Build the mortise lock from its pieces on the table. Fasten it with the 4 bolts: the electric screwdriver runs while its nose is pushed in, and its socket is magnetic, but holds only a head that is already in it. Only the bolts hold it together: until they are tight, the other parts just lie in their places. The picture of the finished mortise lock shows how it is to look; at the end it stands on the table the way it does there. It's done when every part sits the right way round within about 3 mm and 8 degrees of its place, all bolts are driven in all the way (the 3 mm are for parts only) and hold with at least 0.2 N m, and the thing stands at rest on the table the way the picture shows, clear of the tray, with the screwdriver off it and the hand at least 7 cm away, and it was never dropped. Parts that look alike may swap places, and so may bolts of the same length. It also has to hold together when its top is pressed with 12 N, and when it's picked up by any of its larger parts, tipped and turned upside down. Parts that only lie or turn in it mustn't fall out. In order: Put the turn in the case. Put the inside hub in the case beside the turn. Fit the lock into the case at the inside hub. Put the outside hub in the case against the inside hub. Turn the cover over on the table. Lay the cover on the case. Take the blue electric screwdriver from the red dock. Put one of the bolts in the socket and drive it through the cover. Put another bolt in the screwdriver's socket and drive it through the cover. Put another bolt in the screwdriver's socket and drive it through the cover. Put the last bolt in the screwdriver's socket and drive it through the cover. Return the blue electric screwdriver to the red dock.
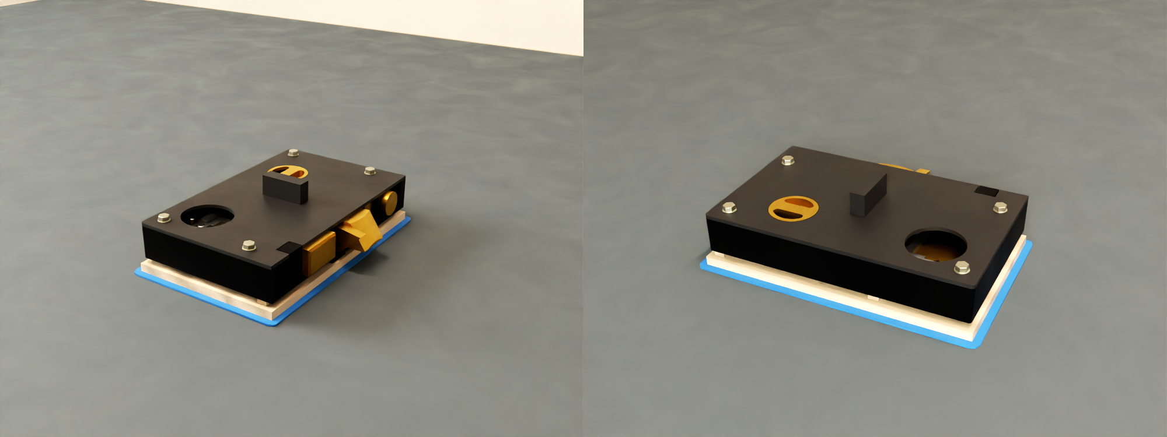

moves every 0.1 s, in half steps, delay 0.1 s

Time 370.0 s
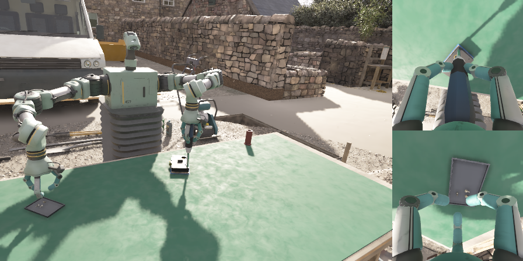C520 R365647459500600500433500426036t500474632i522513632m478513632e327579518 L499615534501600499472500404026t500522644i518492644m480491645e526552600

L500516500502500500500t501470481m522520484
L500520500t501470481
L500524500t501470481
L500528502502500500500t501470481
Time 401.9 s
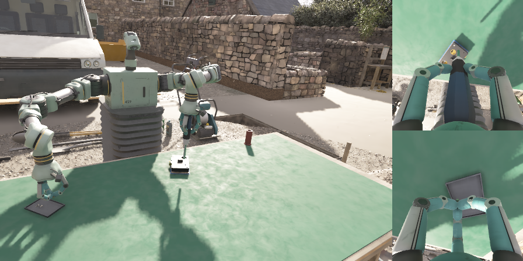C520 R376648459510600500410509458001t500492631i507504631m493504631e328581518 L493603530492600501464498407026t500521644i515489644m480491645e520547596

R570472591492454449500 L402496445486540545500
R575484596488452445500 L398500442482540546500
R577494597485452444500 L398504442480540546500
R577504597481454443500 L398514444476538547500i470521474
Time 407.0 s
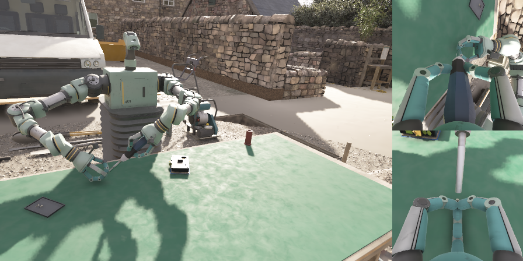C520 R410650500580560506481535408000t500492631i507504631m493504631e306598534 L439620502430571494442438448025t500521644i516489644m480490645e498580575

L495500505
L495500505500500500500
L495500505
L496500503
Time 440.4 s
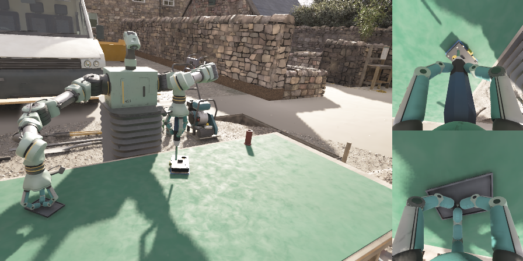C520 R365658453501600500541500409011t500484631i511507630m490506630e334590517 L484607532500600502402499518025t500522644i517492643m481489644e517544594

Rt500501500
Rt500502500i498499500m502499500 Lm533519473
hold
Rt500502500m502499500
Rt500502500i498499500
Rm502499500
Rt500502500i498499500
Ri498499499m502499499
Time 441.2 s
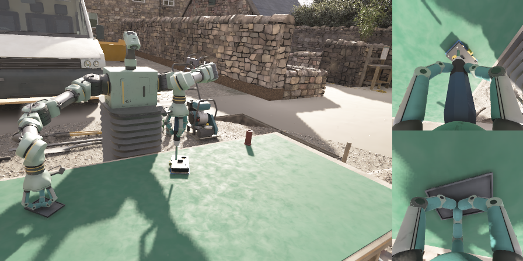C520 R365658453501600500541500409002t500489631i508504630m493504630e334590517 L484607532500600502402499518025t500522644i517492643m481490644e517544594

hold
Rt500501500i498499499m502499499
Rt500501500
hold
Rt500501499i497499499m503499499
hold
Rt500501500
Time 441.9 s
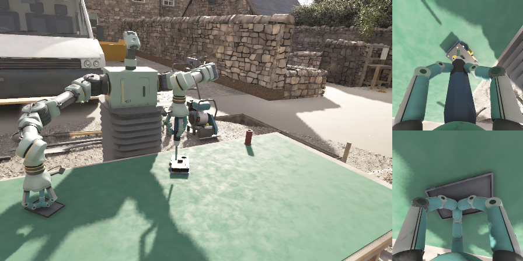C520 R365658453501600500541500409001t500490631i508504631m494503631e334590517 L484607532500600502402499518025t500522644i517492643m481490644e517544594

Rt500501500
hold
Rt500502499i497498498
hold
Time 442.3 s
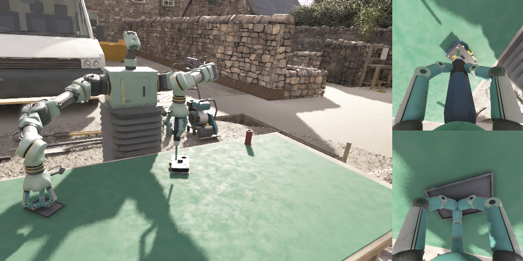C520 R365658453501600500541500409001t500490631i507504631m494503631e334590517 L484607532500600502402499518025t500522644i517492643m481490644e517544594

hold
hold
hold
hold
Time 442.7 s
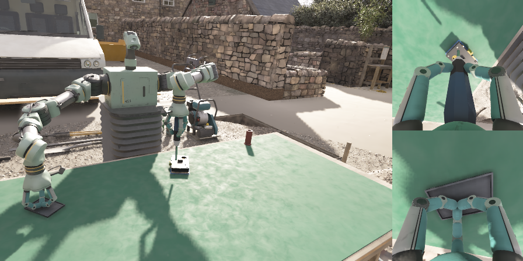C520 R365658453501600500541500409001t500491631i507504631m494503631e334590517 L484607532500600502402499518025t500522644i517492643m481490644e517544594

hold
Li467516475
hold
hold
hold
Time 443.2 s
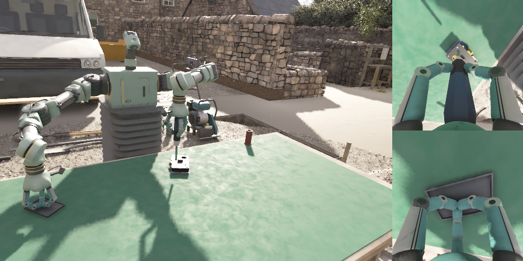C520 R365658453501600500541500409001t500491631i507504631m494503631e334590517 L484607532500600502402499518025t500522644i517491644m481490644e517544594

hold
R501496506500498500500
R503496507500490500500
R507496513500480500500 Li468517474
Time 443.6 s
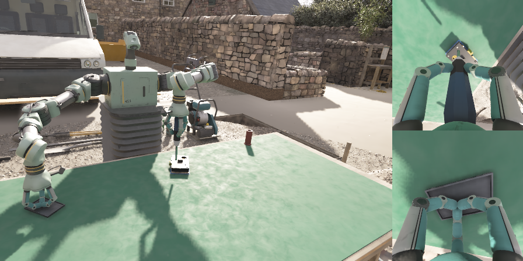C520 R365658453501600500542500409001t500491631i507504631m494503631e334590517 L484607532500600502402499518025t500522644i517491644m481490644e517544594

R510498519498466500500
R510498522498460500500
R510500519500466500500t500500502i501501502m498502502
R505500513500480500500t500493502i507504502m492505502
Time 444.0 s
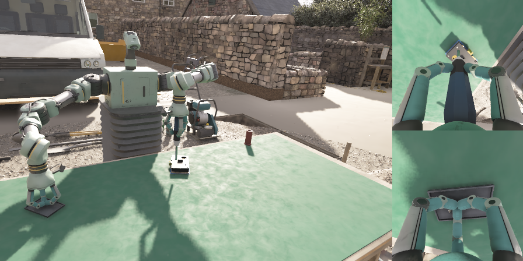C520 R367659456501600499560499420001t500491631i507504631m494503631e332590518 L484607532500600502402499518025t500522644i517492644m481490644e517544594

hold
R501498504t500495500m493504501
Rm495503502
hold
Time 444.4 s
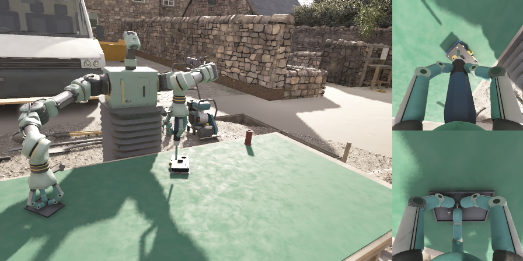C520 R367659456501600500563499422016t500484633i514507633m486508632e332590518 L484607532500600502402499518025t500522644i517492644m481490644e517544594

Rm500500501
Rm501499500
R500494500
R497492496
R496492491
R496492491
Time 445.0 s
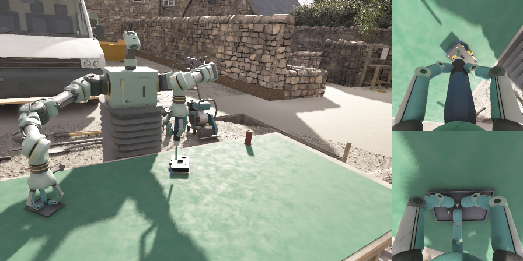C520 R367659456501600500563499422016t500484633i514508633m486508633e332590517 L484607532500600502402499518025t500522644i517492644m481490644e517544594

hold
R498494498
R498496502500498502500
hold
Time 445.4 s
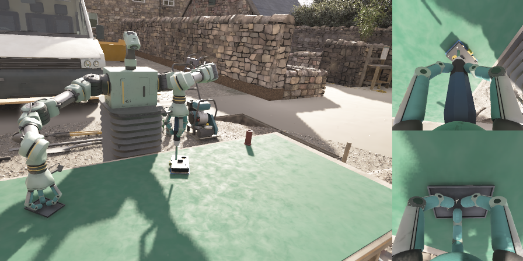C520 R366658454501600500563499422016t500484633i514508633m486508633e334590517 L484607532500600502402499518025t500522644i517492644m481490644e517544594

R501496504
hold
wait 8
Lm534518472
hold
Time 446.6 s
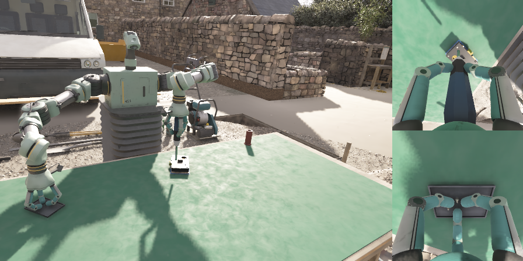C520 R366658454500600500563500423016t500484633i514508633m486508633e334589517 L484607532500600502402499518025t500522644i517492644m481490644e517544594

hold
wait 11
R501498504500498498500
R499500504
R499504504
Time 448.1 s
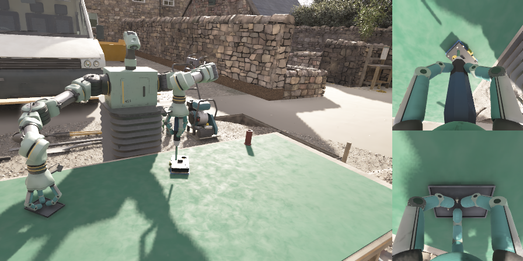C520 R366658454501600500564500423016t500484633i514508633m486508633e334590517 L484607532500600502402499518025t500522644i517492644m481490644e517544594

R499504504500498500500
R501504504
hold
hold
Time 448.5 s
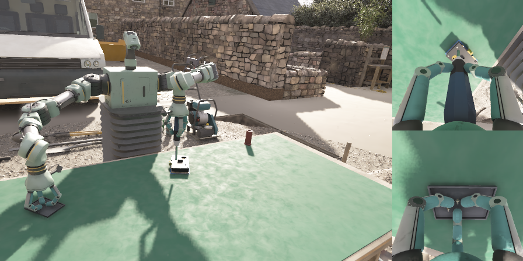C520 R366659454501600500564499423016t500484632i514507633m486508633e334590517 L484607532500600502402499518025t500522644i517492644m481490644e517544594

Ri500501500
hold
Rm501501500
hold
Lm534519472
R501500504
R501502504t500499501m500501501
hold
hold
Rm499501501
R501504504
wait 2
Ri500500501
Rm500500501
Rt500502499i497498498m503498498
Rt500504498i494497497m506496497
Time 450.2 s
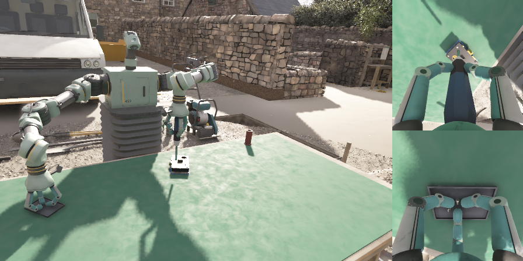C520 R366659454501600500564499423014t500485632i513508632m487508632e334590517 L484607532500600502402499518025t500522644i517492644m481490644e517544594

Rt500505498i493496496m507496496
R501500504
Rt500503500
Ri497498499m502499499
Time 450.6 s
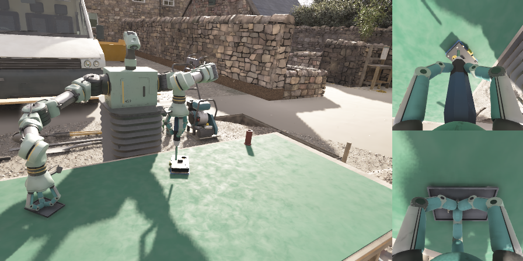C520 R366660454501600500564500423002t500490629i508504629m493504629e334590517 L484607532500600502402499518025t500522644i517492644m481490644e517544594

Rt500502500m503499499
Rt500501501i498499500m502499500
Rt500500501i499500500m501500501
hold
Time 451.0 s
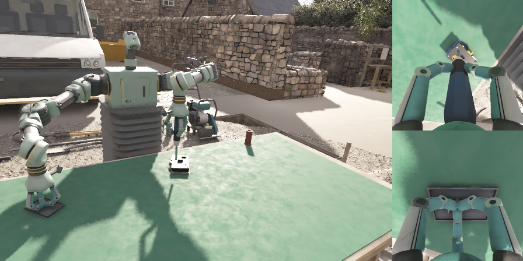C520 R366660454501600500564500424001t500491630i507504630m493504629e334590517 L484607532500600502402499518025t500522644i517492644m481490644e517544594

Rt500501501i499499500
hold
Rm501499500
Ri498499499
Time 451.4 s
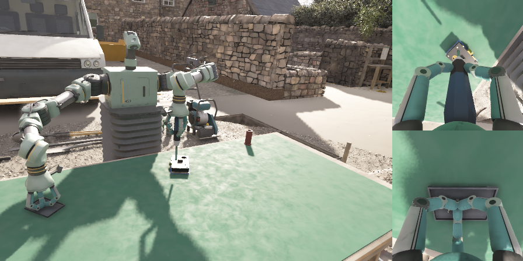C520 R366660454501600500564500423000t500491630i507504630m493504630e334590517 L484607532500600502402499518025t500522644i517492644m481490644e517544594

Rt500501500m502499500
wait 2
R501496504
R501492504
R501482504
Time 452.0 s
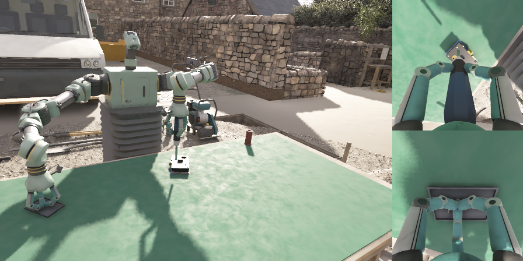C520 R366660454501600500564500424000t500491631i507504631m494504630e334590517 L484607532500600502402499518025t500522644i517492644m481490644e517544594

R501474504
R501468504m502499499
R501470504t500502500 L501494504
R501476504
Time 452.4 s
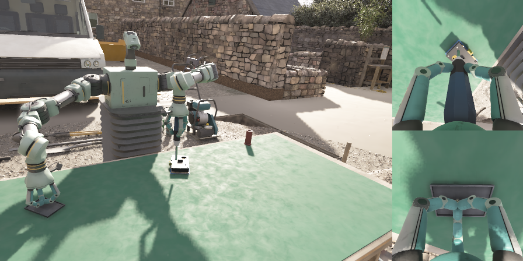C520 R366656454501600500564499424000t500492631i507504631m494504630e333588517 L484607532500600502402499518025t500522644i517492644m481490644e517544594

Ri497498499
hold
hold
Rt500502499i496498498m503498499
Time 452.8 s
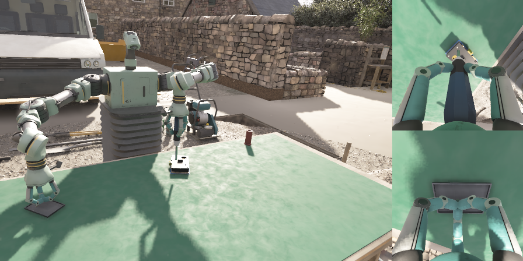C520 R366654454501600500564500424000t500492632i507504632m494504631e333587517 L484607532500600502402499518025t500522644i517492644m481490644e517544594

hold
hold
Rt500503499m503498498
hold
hold
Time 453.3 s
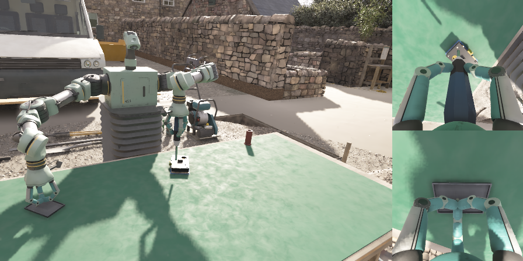C520 R366654454501600500564500424000t500492632i507504632m494504631e333587517 L484607532500600502402499518025t500522644i517492644m481490644e517544594

hold
hold
Rt500503498
hold
hold
R500496502
hold
hold
R501496504
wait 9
R501494504 L501494504
R501488504 L501488504m533520472
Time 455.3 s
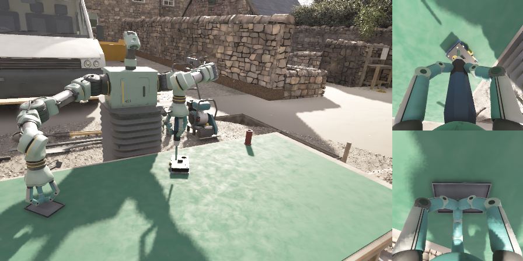C520 R366654454501600500564500424000t500492632i507504632m494504631e333588517 L484607532500600502402499518025t500522644i517492644m481490644e517544594

R501480506500496500500 L496480501498498502500
R503472507500484498500 L486472492498492509500
R508466513499468494500 L472470481499482516500m534519472
R518466519498444488500 L455476466499470529500
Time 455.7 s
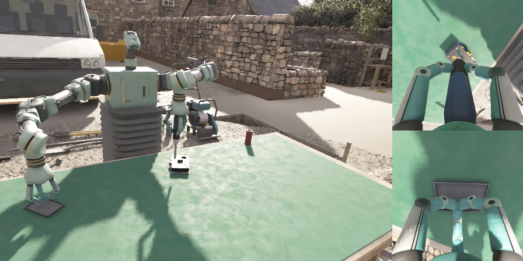C520 R367651455502600500570499429000t500492632i507504632m494504631e331586517 L482604530496600501401496514025t500522644i517492644m481490644e516543593

R523470526497422484500 L438484453501460540500
R526476532495404483500 L426496441503454550500
R531478535492396481500 L419504436508450553500
R531480537488392480500 L416514434513448557500
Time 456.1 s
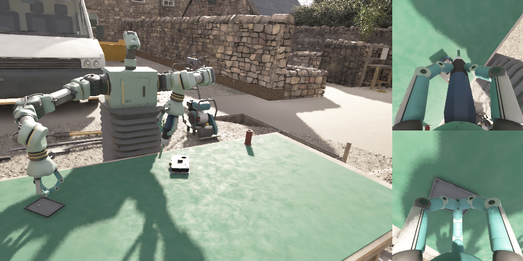C520 R371647460511599501596489473000t500492632i507504632m494504631e326584519 L470603520469595499405470489025t500522644i517492644m481490644e513552587

R531482537484392479500 L415520437517450556500
R529484537482392479500 L415532439519452556500
R531484537478392480500 L421538446520458551500
R531486537476392478500 L430544454518466543500
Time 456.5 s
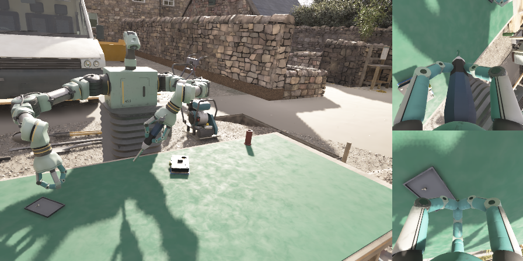C520 R377644465523597502590478538000t500492632i507504632m494504631e321583521 L454608508441581495427445459025t500522644i517492644m481489644e506566580

R531488537472394479500 L443540466514476532500
R531492535469394477500 L456534480508486519500
R531494535465396478500 L468524492
R531496535463396476500 L478516500501498504500
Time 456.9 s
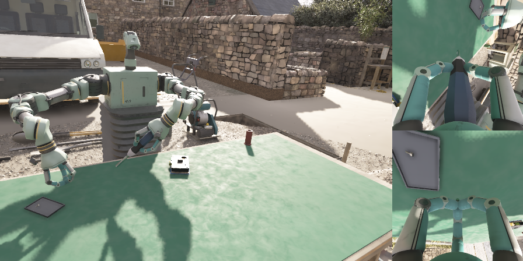C520 R383643471534594503545480587000t500492632i507504632m494504631e317584524 L445615503431572494441438448025t500522644i517492644m481489644e501576576

R531496537459398477500 L484510503
R531500537457398478500
R531500537453400478500
R531500537451402477500 L501496504
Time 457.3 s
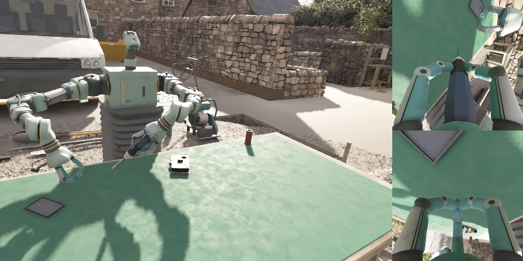C520 R388643477544589504485503599000t500492632i507504632m494504631e313586526 L443617502430571494442438447025t500522644i517492644m481489644e500577576

R533496536449404475500
R531498537447406475500
R531498537443408476500
R531502535438410475500 L501496506m533520472
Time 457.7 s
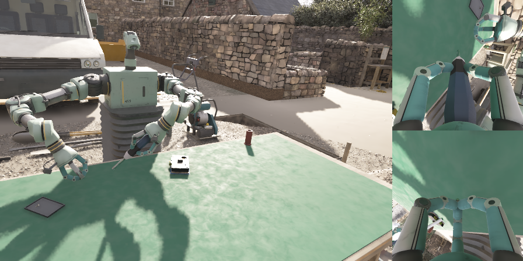C520 R394643483555584505438536569000t500492632i507504632m494504631e310587528 L443617502430571494442438447025t500522644i517492644m481489644e500577576

R531504535436410475500e489510508
R531506535434412476500
R531508535432414476500
R531512535430416474500 Li467516474
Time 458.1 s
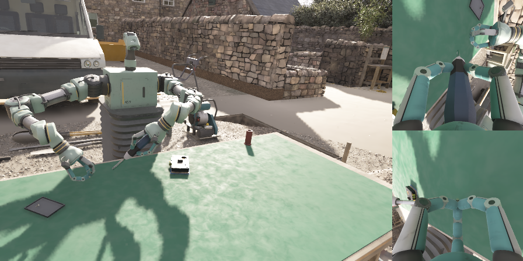C520 R400645488564577505423563510000t500492632i507504632m494504631e308589530 L443617503430571494442438447025t500522644i517492644m481489644e500578576

R531514535426418475500
R531516535424422474500
R531514537422424474500
R531514535422428474500
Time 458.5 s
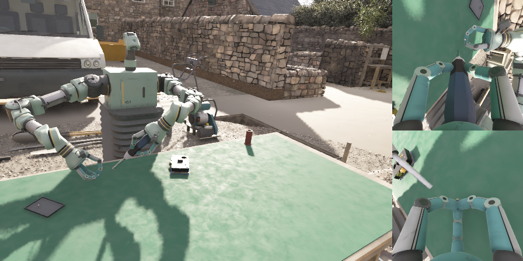C520 R405648494573568506444564448000t500492632i507504632m494504631e307593532 L443617503430571494442438447025t500522644i517492644m481489644e500578576

R531512533427434477500
R526510528437446481500
R519508523452460485500
R511502514470476489500
